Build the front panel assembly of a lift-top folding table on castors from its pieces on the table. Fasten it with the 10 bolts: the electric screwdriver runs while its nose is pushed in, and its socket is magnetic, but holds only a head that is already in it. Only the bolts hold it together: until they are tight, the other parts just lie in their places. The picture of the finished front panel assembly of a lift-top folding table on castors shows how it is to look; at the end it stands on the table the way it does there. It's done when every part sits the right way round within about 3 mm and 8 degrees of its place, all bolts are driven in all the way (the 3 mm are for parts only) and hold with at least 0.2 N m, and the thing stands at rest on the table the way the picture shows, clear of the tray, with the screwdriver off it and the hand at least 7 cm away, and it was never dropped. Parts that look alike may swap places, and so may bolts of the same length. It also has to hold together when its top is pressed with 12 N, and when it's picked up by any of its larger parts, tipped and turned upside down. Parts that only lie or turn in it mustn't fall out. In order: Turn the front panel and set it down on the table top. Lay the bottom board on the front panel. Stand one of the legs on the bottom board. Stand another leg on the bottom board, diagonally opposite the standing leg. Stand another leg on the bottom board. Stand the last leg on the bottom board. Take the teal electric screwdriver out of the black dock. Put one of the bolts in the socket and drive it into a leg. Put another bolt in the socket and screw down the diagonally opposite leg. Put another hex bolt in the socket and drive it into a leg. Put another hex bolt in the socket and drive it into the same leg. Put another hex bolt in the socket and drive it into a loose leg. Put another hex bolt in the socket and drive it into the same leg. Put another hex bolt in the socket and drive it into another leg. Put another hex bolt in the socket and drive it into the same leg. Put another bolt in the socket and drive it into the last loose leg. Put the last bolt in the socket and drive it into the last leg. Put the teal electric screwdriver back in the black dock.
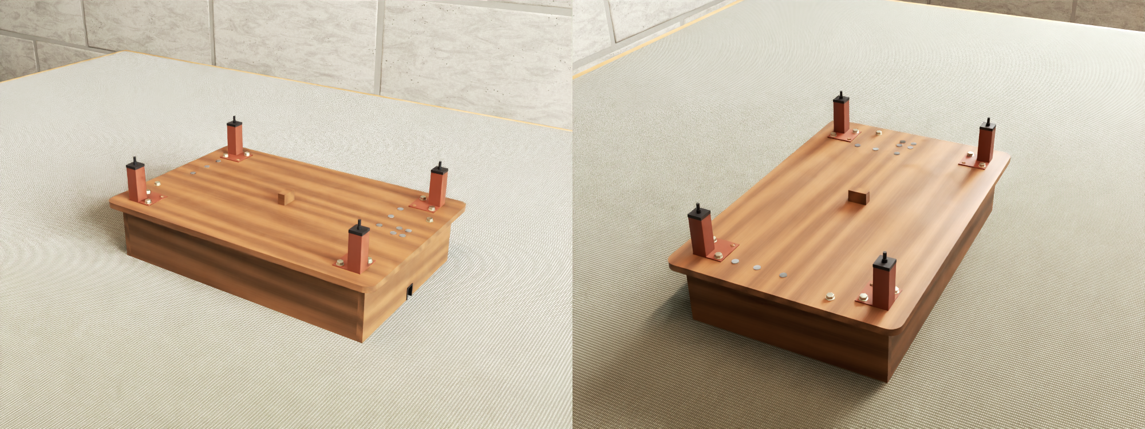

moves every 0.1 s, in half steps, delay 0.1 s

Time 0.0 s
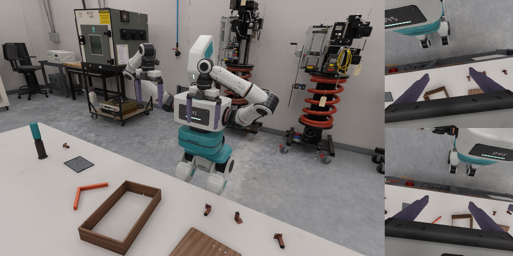C524 R449585512500600500586500449128e414553568 L518596472500600500586500450128e583563459

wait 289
R500494500 L500494500
R500484500e500484500 L500484500e500484500
R500470500e498468500 L500470500e502468500
R500460500e498456500 L500460500e502456498
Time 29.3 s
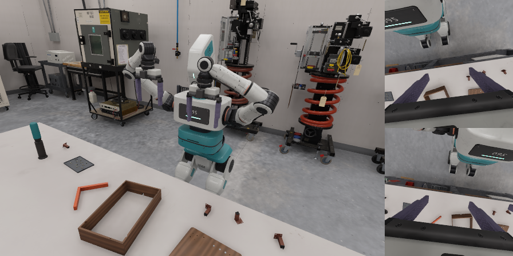C524 R449582512500600500586500449128e414551568 L518593472500600500586500449128e583562459

R500452500e498448500 L500452500e500450500
R500442500e500440500 L500442500e500442500
R500436500e498434500 L500436500e500434498
R500432500e494428498 L500434500e502428494
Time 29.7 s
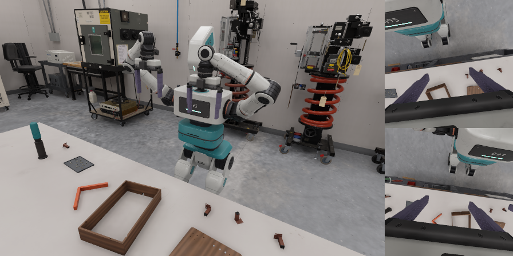C524 R449570512500600500586500449128e414541568 L518581472500600500586500450128e583551460

R500434500e488424499 L500434500e503426490
R500436500e482424495 L500436500e503426486
R500442500e475426492 L500442500e502430480
R500450500e471434488 L500450500e502436476
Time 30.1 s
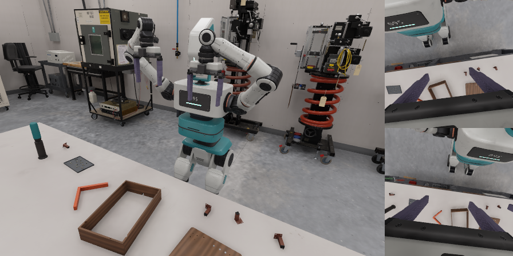C524 R449556512501600499586499449128e417528570 L518567472500600501586500450128e582538462

R500460500e467442487 L500462500e502446472
R500472500e467454487 L500474500e502460472
R500486500e469470488 L500488500e502474474
Re477482492 Le503486482
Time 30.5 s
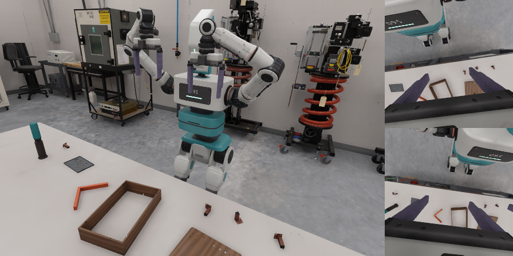C524 R449549512500600500586500449128e416519569 L518560472500600500586500450128e582529461

hold
hold
L500498500
hold
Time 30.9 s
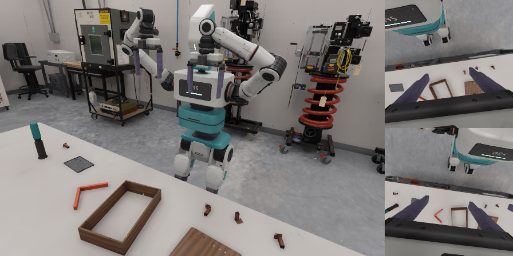C524 R449549512500600500586500449128e413517568 L518560472500600500586500450128e583527459

hold
hold
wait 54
B500500498
R496500504500502500500 L496500500500502500500 B500500492
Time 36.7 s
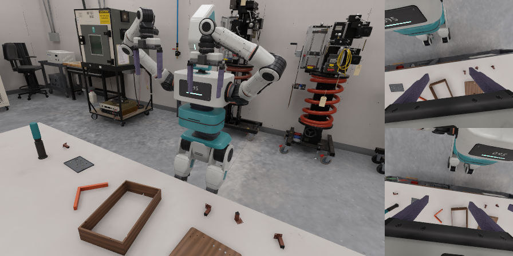C524 R449548512500600500586500449128e414516568 L518560472500600500586500450128e583527459

R493500511500504500500 L488500501500504500500 B500500481
R488500519500506500500e494500523 L476500504500506500500 B500500469
R484500525500508500500 L470500504500508500500 B500500459
R484500527500510500500e495500533 L468500507500510500500 B500500450
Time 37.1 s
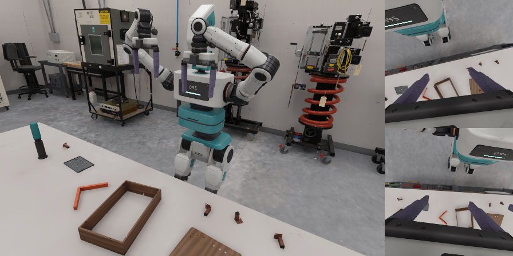C524 R444549520500600500580500440128e413517577 L508560473500600501581500441128e574527456

R488500527500510500500 L473500508500508500500 B500500441
R490500525500508500500e500500530 L475500508500508500500 B500500434
R492500523500506500500 L477500510500508500500 B500500429
R495498518500506500500 L483500509500506500500 B500500425
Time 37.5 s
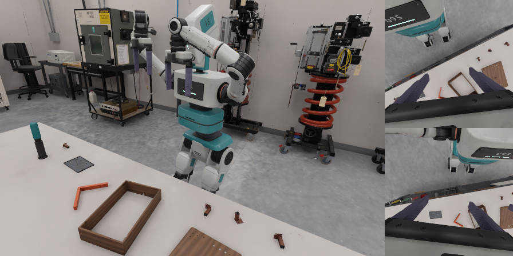C524 R436549542500600500563500422128e417517603 L486560481501600501563500422128e549526451

R497500514e505498516 L489500507498504502500 B500500423
R499500510500502500500 L492500505500502502500 B500500423
L496500502500502500500 B500500424
L500500500500500500500 B500500427
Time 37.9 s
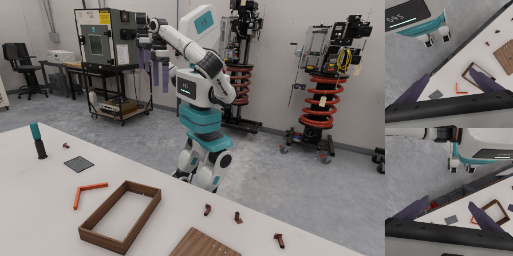C524 R433549567500600499541499409128e431517631 L465560495500600501540500409128e519525450

R500500496 L504500496 B500500432
R501500490500498500500 L507500491500496500500 B500500438
R499500484500496500500 L511500487500494500500 B500500445
R496500480502494500500e486500481 L513500485500494500500 B500500454
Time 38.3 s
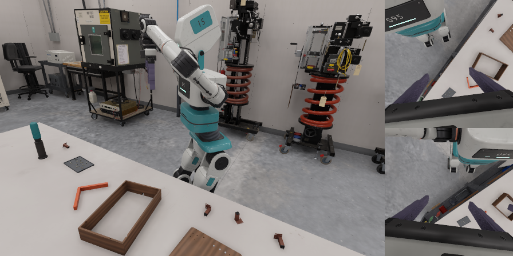C524 R436549585500600499522499402128e447517649 L453560507501600500523500403128e496526454

R494500476502492500500 L514500481500494500500 B500500464
R494500472500492500500 L516500477500492500500 B500500475
R493500468500490500500e482500475 L518500474500490500500 B500500487
R493498468500490500500 L520500474500490500500
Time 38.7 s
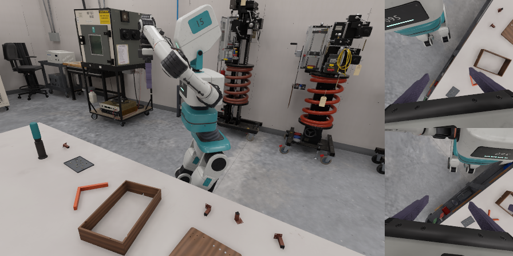C524 R436549588500600500518500402128e454516653 L451560510501600500519500402128e486526454

R494500472500492500500 L516500477500492500500
R496500480500494500500 L513500483500494500500
R497500492
R498500498 L502500500
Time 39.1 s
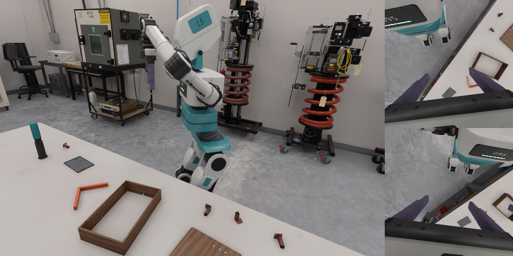C524 R435548583501600500524500403128e451516648 L454560506500600500524500403128e489527451

hold
Re496506500
R500500498 L502500498
hold
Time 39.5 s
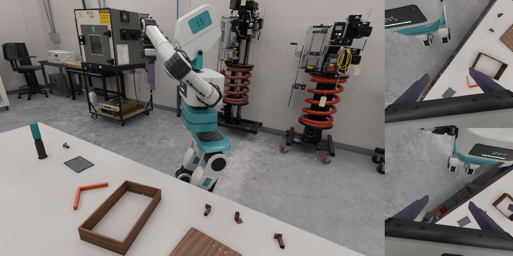C524 R435548583500600500524500403128e451516648 L454560506500600500524500403128e490527451

hold
hold
hold
B506500501
R500500498 Le508494499 B519500503
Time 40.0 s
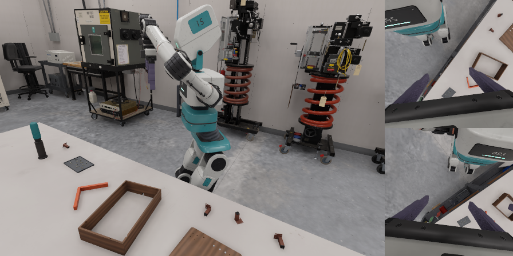C524 R435548583500600500524500403128e450516647 L454560506500600500524500403128e489528450

L498502496 B534500505
R491502493500498498500 L495504492500498498500 B547500507
R493502493 L500502494 B553500508
R498502494500498500500 L502500496500498500500 B553501508
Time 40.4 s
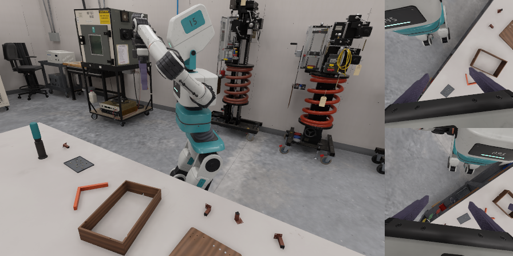C524 R422548578500600500526500403128e437516643 L443560501500600500526500403128e480527446

B547501507
R502498502 B536500505
R502498506 L500500504 B520500503
R505498508500502500500 L501498508500502500500
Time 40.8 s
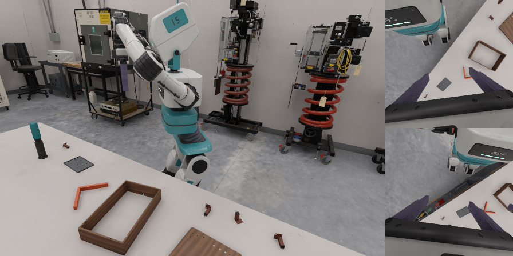C524 R401549569501600500528500404128e415516635 L424560494501600500529500404128e463527440

R509498507 L502496506
L502498504
R498500502 Le492506501
R496502500500502500500
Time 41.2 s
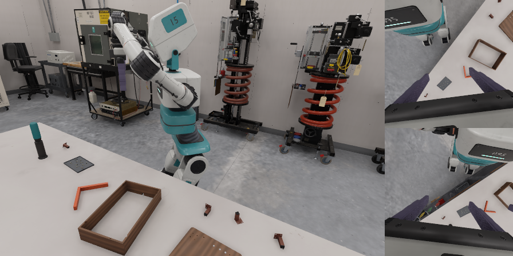C524 R401548570500600500528500404128e414516636 L423559494500600500528500404128e461527440

R500500500
hold
hold
hold
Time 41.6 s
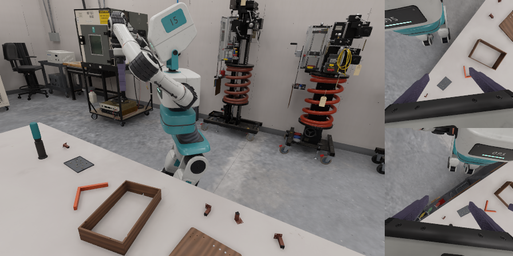C524 R400548570500600500527500404128e414516636 L423560494501600500528500404128e460528440

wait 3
R500500496 L502500498e510494499 B500500508
R497500486500496500500 L509500489500496500500 B500500524
R497500468500490500500 L522500476500490500500e529498484 B500500542
R498500456500486500500 L529500467500488500500 B500500554
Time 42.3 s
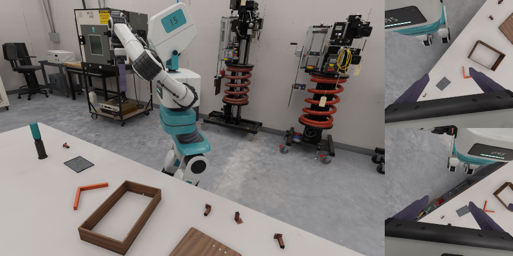C524 R399548564501600500534499406128e408516627 L427560490501600500535499406128e472527437

R499500460500488500500 L530500471500488500500e539500483 B500500559
R500500476500492500500 L521500486500492500500 B500500556
R502500496500498500500 L504498500500498500500 B500500545
R497500516500506502500 L487498509500504500500 B500500528
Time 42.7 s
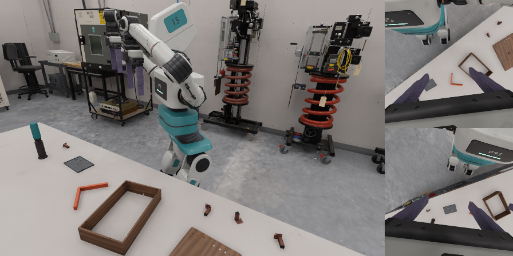C524 R400548541501600500556500417128e397515607 L445560476500600500556500417128e497527433

R493500535498510500500 L471500518500510500500
R492500545498512500500 L464500523500514498500e455500512
R495500539500512500500 L468500521500510498500
R498500520 L483502511500506500500
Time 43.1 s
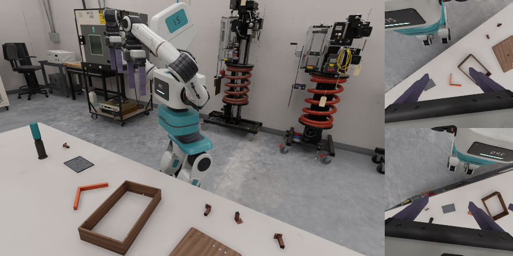C524 R400548544500600500553500415128e396516611 L442559477501600500554500416128e494527435

L494500502
hold
R500500500
hold
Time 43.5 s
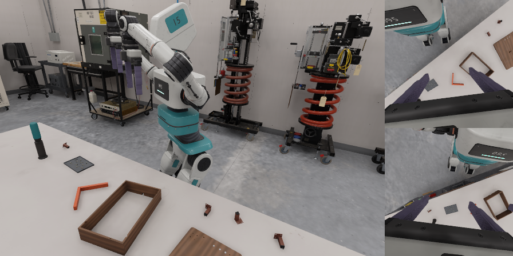C524 R399548547500600500550500414128e396517613 L440560479501600500551500414128e491527436

hold
R500500500
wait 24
L500504498
L497512492500498500500e508500497
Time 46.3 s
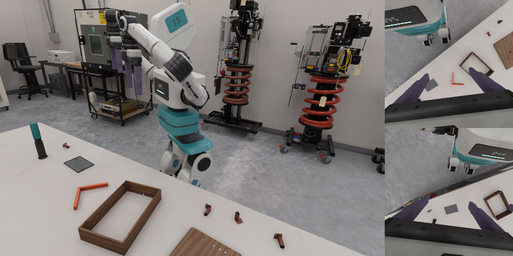C524 R399548547500600500550500414128e396517613 L440560479501600500551500414128e491527436

L495524482498494500500e520498494
L492538473496490502500e528498494
L489554461496488502500e536498493
L484568451494486502500e535502489
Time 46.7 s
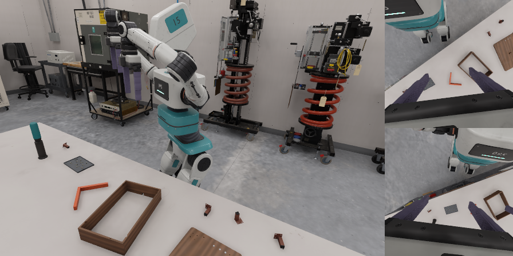C524 R399548547500600500550500414128e396517613 L438568473500600498557498418128e496526434

L484576447494484502460
L483578445494482502460
L483578443494482504460e514534479
L483578445494484504500
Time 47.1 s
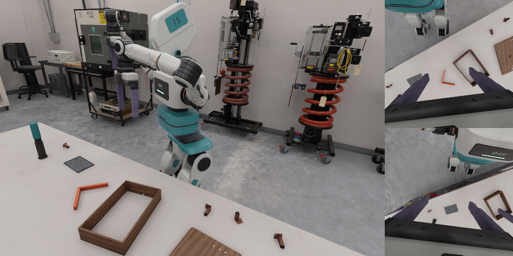C524 R399548547500600500550500414128e396517613 L435583462499600494566496425128e499530431

L484578447494484504460
L481578445494482504460
L479580443492482505460e503530486
L481578443492482505460
